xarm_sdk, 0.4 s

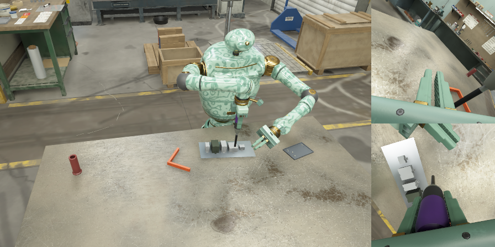R 551 -121 273, 0 0 -100, 99 -17 0, 37. L 626 -48 175, 45 -88 -15, -76 -46 47, 7. Base. Camera 1588 -602 1090, -79 17 -59, 20 98 1
right.set_servo_cartesian([551.4, -121.4, 272.6, 180.0, -0.1, 80.2])
right.set_gripper_position(285)
left.set_servo_cartesian([626.0, -48.4, 174.5, 108.0, -60.6, 11.0])
left.set_gripper_position(55)
base.move(0.0, 0.0, 0.0)

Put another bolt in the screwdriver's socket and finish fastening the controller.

right.set_servo_cartesian([551.1, -121.5, 274.0, 179.9, -0.1, 80.2])
right.set_gripper_position(158)
left.set_servo_cartesian([570.1, -43.4, 179.0, 236.8, -68.6, -138.3])
left.set_gripper_position(66)
base.move(0.0, 0.1, 0.0)
